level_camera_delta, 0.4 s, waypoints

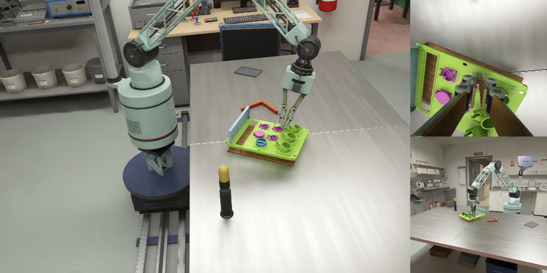R 274 880 1335, -26 96 -6, 93 23 -29, 6. Base. Camera 1708, -5 57 82, 100 9 0

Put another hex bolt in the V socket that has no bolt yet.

R500501503495499498494 B500500500
